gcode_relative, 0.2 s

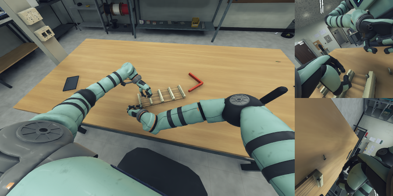R 376 243 68, 83 38 -42, -46 88 -11, 4, tips 15 27 91, 15 52 92, 5 36 62. L 465 206 47, -29 -30 -91, 4 95 -32, 3, tips 15 -28 90, 16 -51 91, 5 -37 62. Base. Head 23 48. Camera 139 34 580, 50 26 -83, 39 -92 -5

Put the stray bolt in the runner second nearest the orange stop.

T1 G91 G1 X-0.2 Y-0.4 Z0.2 A0.0 B0.0 C0.0 S4.1
T2 G91 G1 X0.0 Y0.0 Z0.0 A0.0 B0.0 C0.0 S3.3
M100 (base) -8.3 -17.2 5.8
